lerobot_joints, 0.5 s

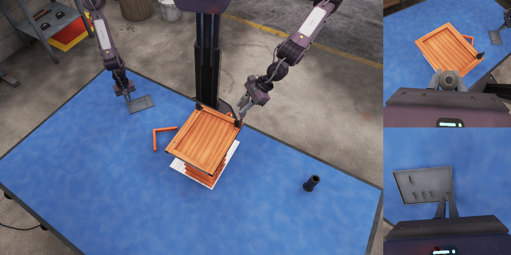R joints 55 56 -119 78 -30 -9 -104, 340 -385 38, 0 0 -100, 60 -80 1, 7. L joints 63 74 -80 103 -46 10 56, 505 259 329, 29 -51 -81, -87 -50 0, 29. Torso joints 938. Base. Camera 1208 247 1186, -54 -16 -83, -23 97 -4
{"right_j1.pos": 55.5, "right_j2.pos": 56.3, "right_j3.pos": -118.6, "right_j4.pos": 78.4, "right_j5.pos": -29.8, "right_j6.pos": -8.8, "right_j7.pos": -104.4, "right_grip.pos": 6, "left_j1.pos": 62.5, "left_j2.pos": 74.4, "left_j3.pos": -79.6, "left_j4.pos": 102.6, "left_j5.pos": -45.7, "left_j6.pos": 10.3, "left_j7.pos": 56.2, "left_grip.pos": 26, "t1.pos": 938.4, "forward.pos": 0.0, "left.pos": 0.0, "turn_left.pos": 0.0}

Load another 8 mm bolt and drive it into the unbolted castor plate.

{"right_j1.pos": 55.5, "right_j2.pos": 56.2, "right_j3.pos": -118.6, "right_j4.pos": 78.3, "right_j5.pos": -29.9, "right_j6.pos": -8.7, "right_j7.pos": -104.4, "right_grip.pos": 8, "left_j1.pos": 61.7, "left_j2.pos": 73.8, "left_j3.pos": -79.9, "left_j4.pos": 101.6, "left_j5.pos": -44.6, "left_j6.pos": 10.0, "left_j7.pos": 55.4, "left_grip.pos": 0, "t1.pos": 938.4, "forward.pos": 0.0, "left.pos": -0.1, "turn_left.pos": 0.0}
